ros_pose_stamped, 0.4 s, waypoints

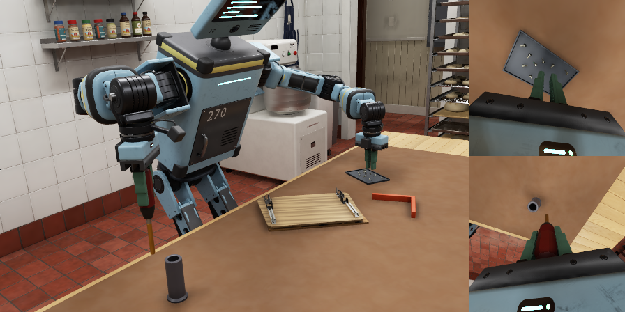R 474 -654 1027, 0 0 -100, 57 -82 0, 31. L 496 362 807, 0 0 -100, 99 -16 0, 12. Base. Camera 1174 -1157 1352, -64 71 -29, 75 65 -6
right_pose: {position: {x: 0.4737, y: -0.6539, z: 1.0270}, orientation: {x: 0.954, y: 0.301, z: 0.001, w: 0.001}}
right_gripper: {position: 0.0305}
left_pose: {position: {x: 0.4957, y: 0.3620, z: 0.8071}, orientation: {x: -0.762, y: -0.648, z: -0.001, w: 0.000}}
left_gripper: {position: 0.0125}
base: {forward: 0.0000, left: 0.0000, turn_left: 0.000}

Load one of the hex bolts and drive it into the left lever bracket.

right_pose: {position: {x: 0.4739, y: -0.6541, z: 1.0287}, orientation: {x: 0.952, y: 0.306, z: 0.002, w: 0.001}}
right_gripper: {position: 0.0004}
left_pose: {position: {x: 0.4996, y: 0.3628, z: 0.8020}, orientation: {x: -0.857, y: -0.515, z: -0.001, w: 0.000}}
left_gripper: {position: 0.0091}
base: {forward: -0.0001, left: 0.0004, turn_left: 0.000}
